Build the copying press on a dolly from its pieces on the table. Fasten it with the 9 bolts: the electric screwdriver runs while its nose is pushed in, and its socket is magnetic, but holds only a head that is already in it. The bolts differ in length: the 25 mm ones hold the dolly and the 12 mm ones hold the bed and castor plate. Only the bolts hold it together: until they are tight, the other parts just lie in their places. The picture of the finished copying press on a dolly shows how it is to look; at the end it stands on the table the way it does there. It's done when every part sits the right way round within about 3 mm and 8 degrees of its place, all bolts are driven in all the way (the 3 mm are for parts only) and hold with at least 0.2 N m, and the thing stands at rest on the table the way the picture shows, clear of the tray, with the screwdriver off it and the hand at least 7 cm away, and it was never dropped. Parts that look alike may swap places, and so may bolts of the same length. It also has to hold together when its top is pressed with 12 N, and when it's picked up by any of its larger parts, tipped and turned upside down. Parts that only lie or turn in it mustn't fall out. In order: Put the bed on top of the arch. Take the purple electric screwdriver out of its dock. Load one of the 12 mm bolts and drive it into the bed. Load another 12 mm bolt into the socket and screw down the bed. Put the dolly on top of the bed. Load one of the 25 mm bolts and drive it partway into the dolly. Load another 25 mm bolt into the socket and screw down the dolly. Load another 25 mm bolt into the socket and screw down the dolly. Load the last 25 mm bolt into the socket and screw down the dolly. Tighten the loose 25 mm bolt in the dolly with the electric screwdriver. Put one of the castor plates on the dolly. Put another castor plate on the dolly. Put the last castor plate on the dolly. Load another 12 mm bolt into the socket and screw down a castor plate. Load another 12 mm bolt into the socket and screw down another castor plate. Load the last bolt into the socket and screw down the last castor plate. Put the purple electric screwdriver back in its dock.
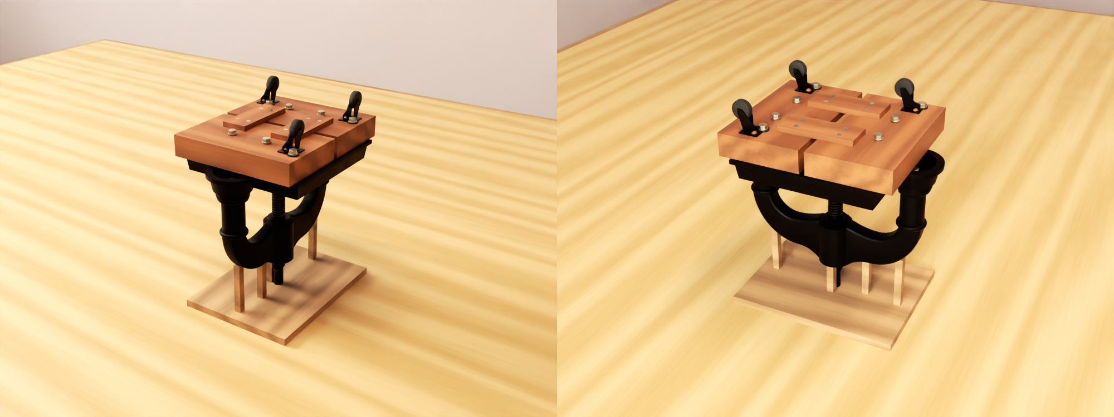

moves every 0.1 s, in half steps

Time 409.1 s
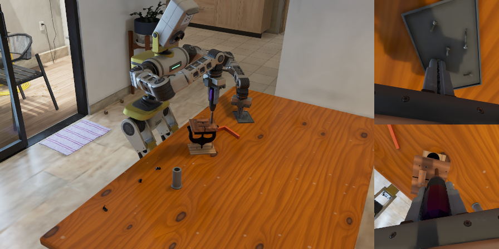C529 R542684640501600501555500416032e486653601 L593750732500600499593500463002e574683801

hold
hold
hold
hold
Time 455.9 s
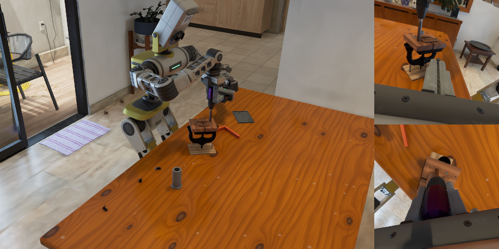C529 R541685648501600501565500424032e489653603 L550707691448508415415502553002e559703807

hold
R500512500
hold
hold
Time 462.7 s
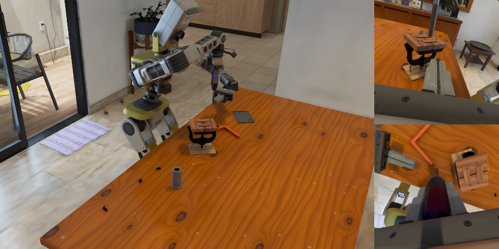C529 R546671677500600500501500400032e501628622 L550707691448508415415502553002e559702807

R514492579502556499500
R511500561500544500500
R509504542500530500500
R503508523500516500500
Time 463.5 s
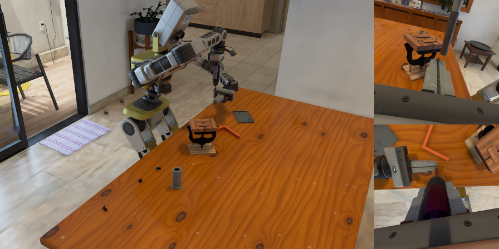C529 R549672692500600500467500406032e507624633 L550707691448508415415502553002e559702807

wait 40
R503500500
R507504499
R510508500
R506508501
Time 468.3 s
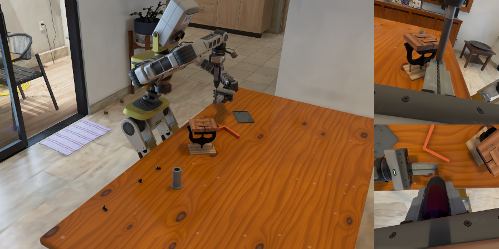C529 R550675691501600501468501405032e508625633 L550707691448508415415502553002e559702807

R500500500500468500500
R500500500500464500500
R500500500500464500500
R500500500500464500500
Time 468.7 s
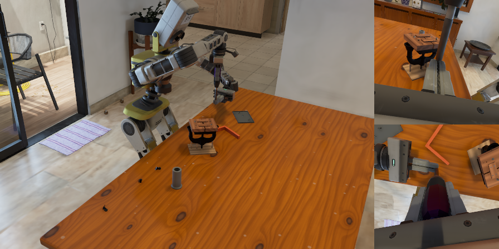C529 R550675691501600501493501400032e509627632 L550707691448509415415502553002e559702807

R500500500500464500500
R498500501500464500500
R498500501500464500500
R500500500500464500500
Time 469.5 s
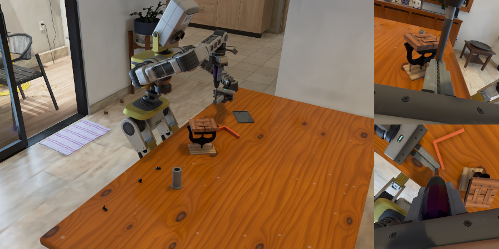C529 R550675691500600500546500411032e511631632 L550707691448509415415502553002e559702807

R500500500500464500500
R500500500500464500500
R500500500500464500500
R500500500500464500500
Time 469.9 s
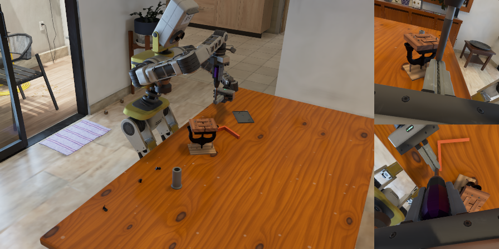C529 R550675691500600501568500427032e512634631 L550707691448508415415502553002e559702807

R500500500500474500500
R500500500500494500500
R500500500502506499500
hold
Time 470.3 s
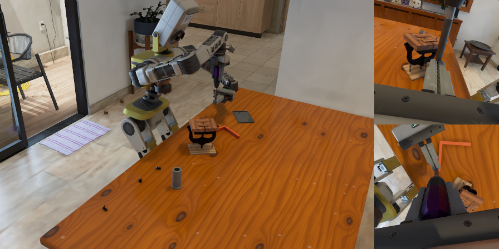C529 R550675691500600501574500433032e512634631 L550707691448508415415502553002e559702807

hold
hold
hold
Re510522500
hold
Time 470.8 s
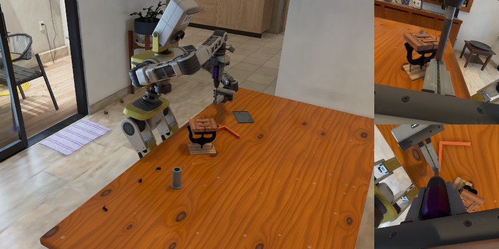C529 R550675691501600501574500433032e513636631 L550707691448508415415502553002e559702807

hold
hold
R500500500500500500500
hold
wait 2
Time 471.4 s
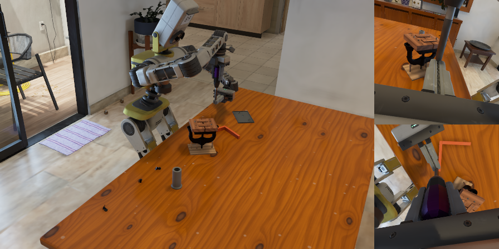C529 R550675691500600501574500433032e514637631 L550707691448508415415502553002e559702807

R500500500500502500500
R500500500500512500500
R500500500500522500500
R500500500500530500500
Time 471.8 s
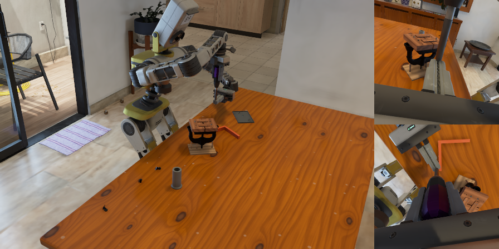C529 R550675691500600501566500425032e513636631 L550707691448508415415502553002e559702807

R500500500500534500500
R498500501500536500500
R498500501500538500500
R498500501502538499500
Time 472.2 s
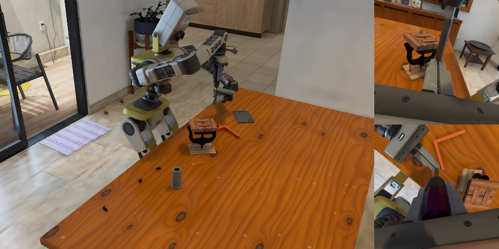C529 R550675691500600501543500410032e513635631 L550707691448508415415502553002e559703807

R500500500502536499500
R500500500500536500500
R501500502500536500500
R498500501500536500500
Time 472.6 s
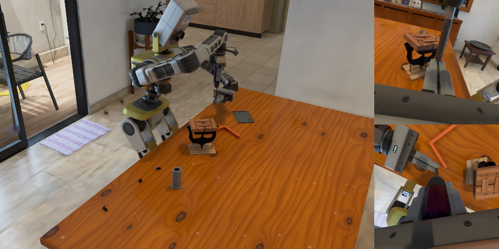C529 R550675691500600500517500401032e512633631 L550707691448508415415502553002e559702807

R498500501500536500500
R500500500500538500500
R500500500500538500500
R500498500502536499500
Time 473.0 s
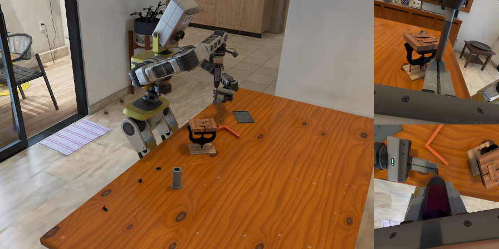C529 R550675691501600500488500401032e511631632 L550707691448508415415502553002e559703807

R500498500502536499500
R500498500500536500500
R501498502500532500500
R500498500500514500500
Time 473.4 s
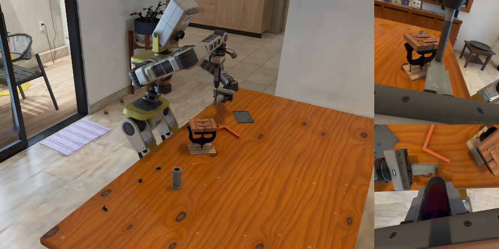C529 R550675692501600500465501406032e510629632 L550707691448508415415502553000e559703807

R500498500500496500500
hold
hold
hold
hold
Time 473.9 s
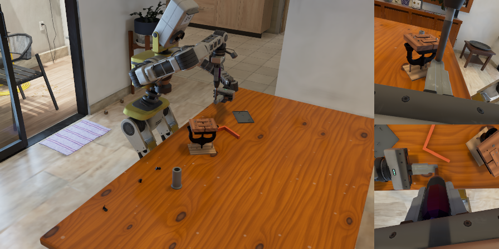C529 R550675691501600500468501405032e510629632 L550707691448508415415502553000e559703807

Re505512496
hold
hold
hold
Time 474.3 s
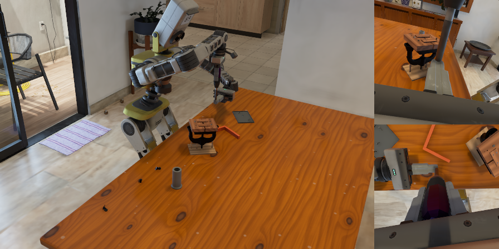C529 R550675691501600501468501405032e511631632 L550707691448508415415502553000e559703807

hold
hold
hold
hold
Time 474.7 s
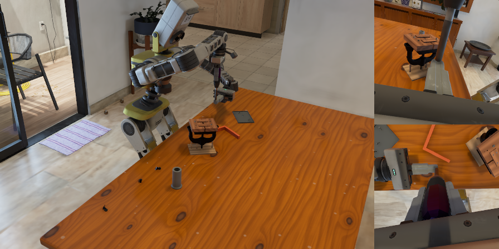C529 R550675691501600501468501405032e511631632 L550707691448508415415502553000e559703807

hold
hold
hold
hold
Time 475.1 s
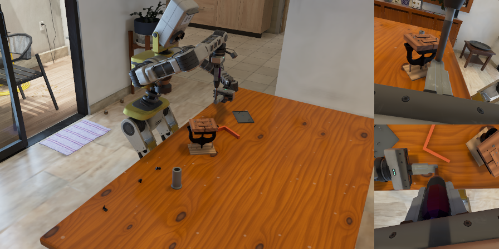C529 R550675691501600500468501405032e511631632 L550707691448508415415502553000e559703807

hold
hold
hold
hold
hold
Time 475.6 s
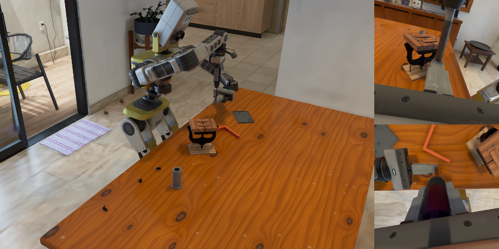C529 R550675691501600501468501405032e511631632 L550707691448508415415502553000e559703807

hold
hold
hold
hold
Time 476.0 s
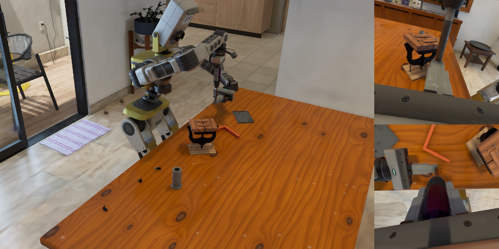C529 R550675691501600501468501405032e511631632 L550707691448508415415502553000e559703807

hold
hold
hold
hold
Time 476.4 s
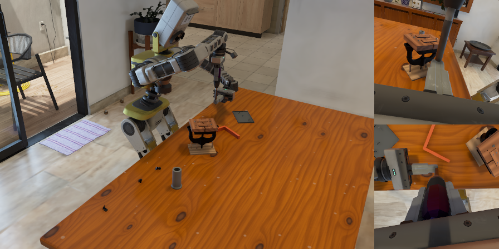C529 R550675691501600501468501405032e511631632 L550707691448508415415502553000e559703807

hold
hold
hold
hold
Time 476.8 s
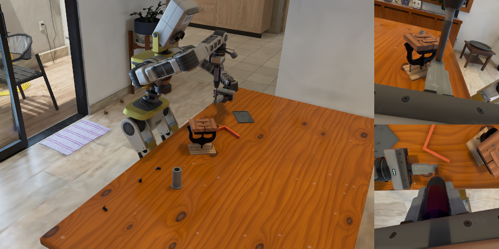C529 R550675691501600501468501405032e511631632 L550707691448508415415502553000e559703807

hold
hold
hold
hold
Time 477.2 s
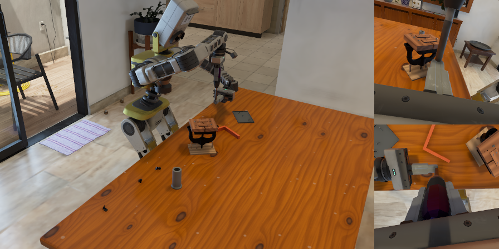C529 R550675691501600500468501405032e511631632 L550707691448508415415502553000e559703807

hold
hold
hold
hold
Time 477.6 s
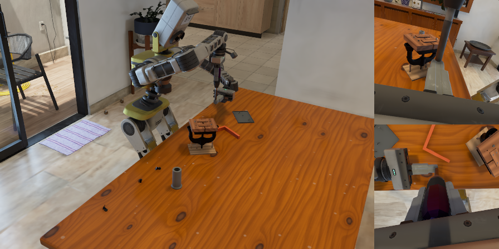C529 R550675691501600501468501405032e511631632 L550707691448508415415502553000e559703807

hold
hold
hold
hold
hold
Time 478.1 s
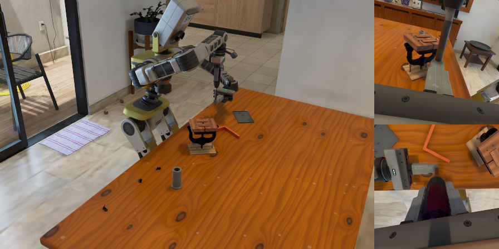C529 R550675691501600501468501405032e511631632 L550707691448508415415502553000e559703807

hold
hold
hold
hold
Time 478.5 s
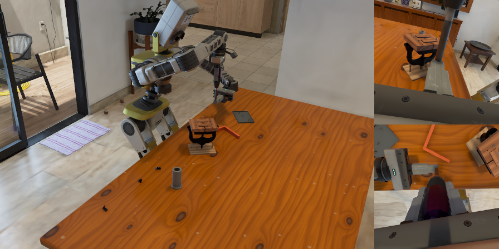C529 R550675691501600501468501405032e511631632 L550707691448508415415502553000e559703807

hold
hold
hold
hold
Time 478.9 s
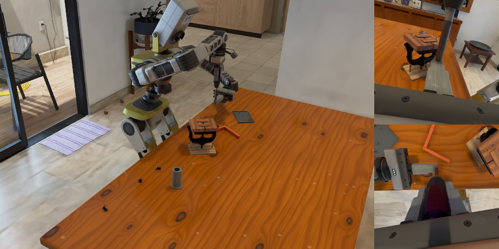C529 R550675691501600501468501405032e511631632 L550707691448508415415502553000e559703807

hold
hold
hold
hold
hold
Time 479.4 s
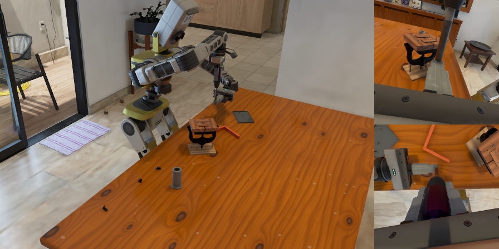C529 R550675691501600501468501405032e511631632 L550707691448508415415502553000e559703807

hold
hold
hold
hold
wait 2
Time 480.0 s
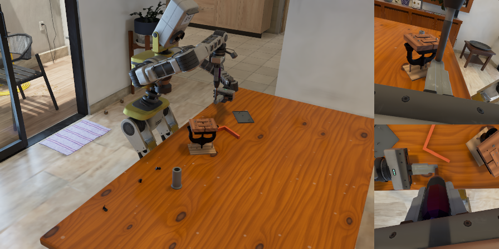C529 R550675691501600501468501405032e511631632 L550707691448508415415502553000e559703807

hold
hold
hold
hold
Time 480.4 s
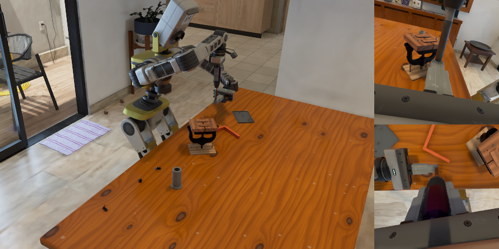C529 R550675691501600501468501405032e511631632 L550707691448508415415502553000e559703807

L500500500500500500514
L500500500500500500512
hold
hold
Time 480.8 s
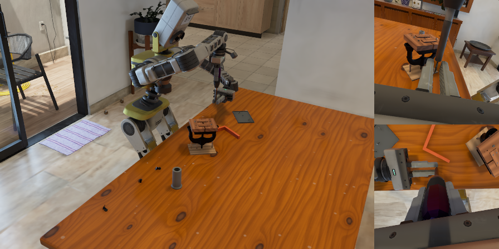C529 R550675691501600500468501405032e511631632 L550707691448508415415502553012e559703807

R499498498 L504500505
R495496494 L512500518
R491492486 L518500532
R485490476500502500500 L518500534
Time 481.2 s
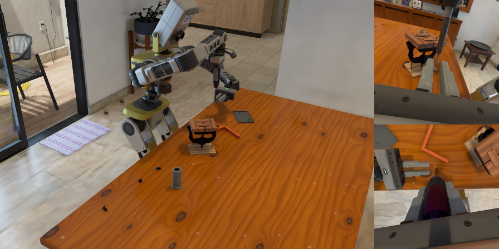C529 R549674689501600500468501405032e510631630 L553707695448508415415502553012e558701810

R478488461500506500500 L516502529
R470490445500508500500 L510502515
R464492431500510500500 L503500503
R458496421500512500500
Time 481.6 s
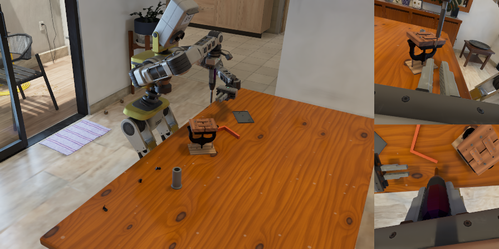C529 R542673677501600500462501408032e502631621 L555707698448508415415502553012e557699812

R454498416500512500500
R454498413500512500500
R454498413500512503500
R456498412500514503500
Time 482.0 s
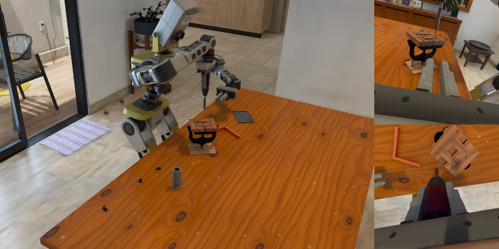C529 R532673658501600501453501412032e487635607 L555707698448508415415502553012e557699812

R458500415500512500500
R460502424500512500500
R465504436498510501500e436516475
R472508450498508501500
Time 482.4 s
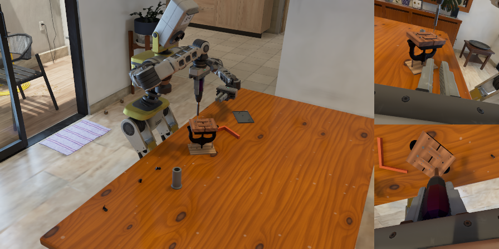C529 R524674642501600500446501416032e471640600 L555707698448508415415502553012e557699812

R482510468
R492510484500502500500
R498508494
R500504497
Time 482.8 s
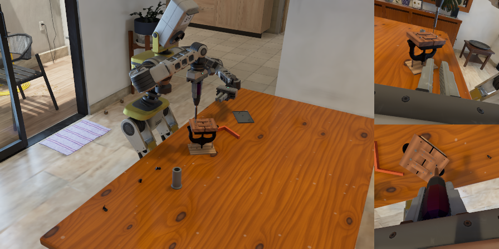C529 R523676639501600500445501417032e467642598 L555707698448508415415502553012e557699812

R500500500
hold
hold
hold
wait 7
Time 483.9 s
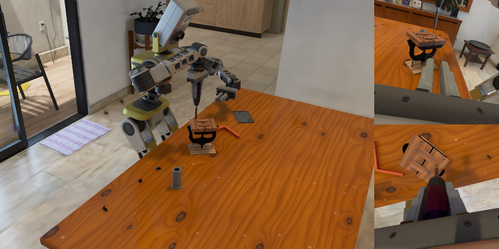C529 R523676639501600500445501417032e467642598 L555707698448508415415502553012e557699812

hold
hold
hold
hold
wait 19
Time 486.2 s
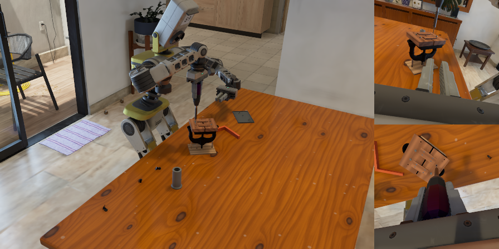C529 R523676639501600500445501417032e467642598 L555707698448508415415502553012e557699812

hold
hold
hold
hold
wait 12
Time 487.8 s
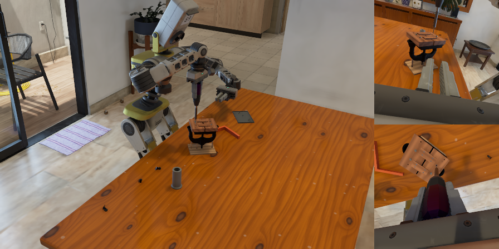C529 R523676639501600500445501417032e467642598 L555707698448508415415502553012e557699812

hold
R502498499
R503502497
R503504497
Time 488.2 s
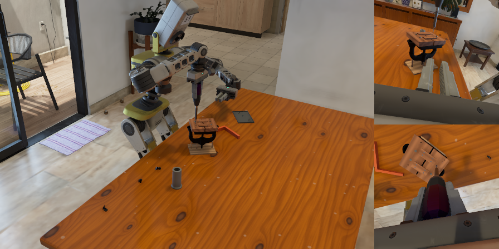C529 R523677638501600500445501417032e467643598 L555707698448508415415502553012e557699812

R503504497
R502504499
R500504500
R500504500
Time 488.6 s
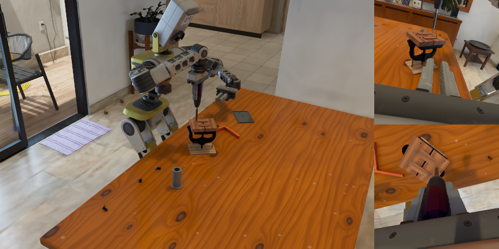C529 R523678638501600500445501417032e467643598 L555707698448508415415502553012e557699812

R500504500
hold
hold
hold
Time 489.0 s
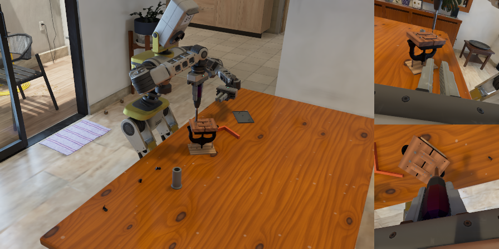C529 R523679638501600500445501417032e467644597 L555707698448508415415502553012e557699812

hold
hold
Re512524495
hold
hold
